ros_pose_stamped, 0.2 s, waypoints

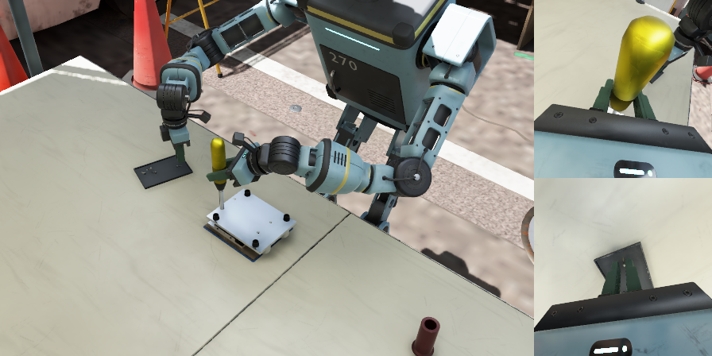R 522 -312 41, -1 1 -100, 47 88 0, 11. L 597 -78 169, 30 -81 -51, -94 -35 0, 35. Base. Camera 1340 746 1136, -56 -49 -67, -66 75 0
right_pose: {position: {x: 0.5216, y: -0.3117, z: 0.0413}, orientation: {x: -0.241, y: -0.970, z: -0.002, w: 0.005}}
right_gripper: {position: 0.0112}
left_pose: {position: {x: 0.5973, y: -0.0776, z: 0.1695}, orientation: {x: 0.712, y: -0.497, z: 0.408, w: 0.282}}
left_gripper: {position: 0.0347}
base: {forward: 0.0000, left: 0.0000, turn_left: 0.000}

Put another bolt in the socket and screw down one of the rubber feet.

right_pose: {position: {x: 0.5224, y: -0.3114, z: 0.0188}, orientation: {x: -0.242, y: -0.970, z: -0.007, w: 0.003}}
right_gripper: {position: 0.0092}
left_pose: {position: {x: 0.5974, y: -0.0778, z: 0.1637}, orientation: {x: 0.713, y: -0.497, z: 0.406, w: 0.282}}
left_gripper: {position: 0.0253}
base: {forward: 0.0000, left: 0.0003, turn_left: 0.000}
